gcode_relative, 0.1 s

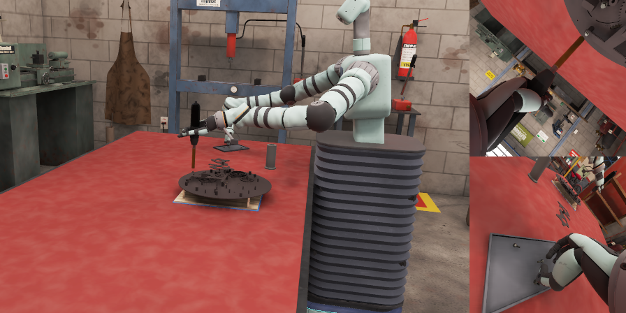R 587 -219 14, 0 0 -100, -2 100 0, 7, tips 15 26 91, 15 53 92, 5 37 62. L 621 438 195, 64 76 -16, -72 65 23, 0, tips 15 -58 96, 17 -62 106, 4 -32 101. Base. Camera 215 1853 501, 16 -96 -25, -98 -17 5

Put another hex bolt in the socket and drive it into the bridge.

T1 G91 G1 X-0.7 Y-0.7 Z-3.2 A0.0 B0.0 C1.4 S6.6
